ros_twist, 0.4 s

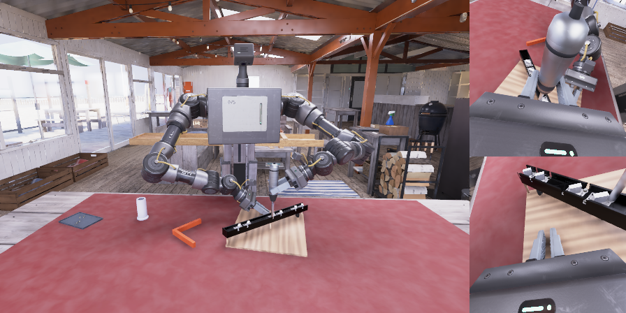R 350 63 21, 21 79 -58, 97 -26 0, 11. L 459 60 171, -8 -88 -47, -100 9 0, 35. Base. Camera 1359 -187 527, -96 11 -24, 11 99 0

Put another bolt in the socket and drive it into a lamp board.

right_twist: {linear: {x: 0.000, y: 0.000, z: 0.000}, angular: {x: 0.00, y: 0.00, z: 0.00}}
right_gripper: {position: 0.011}
left_twist: {linear: {x: 0.000, y: -0.002, z: 0.015}, angular: {x: 0.00, y: 0.00, z: 0.00}}
left_gripper: {position: 0.000}
cmd_vel: {linear: {x: 0.000, y: 0.000}, angular: {z: 0.000}}
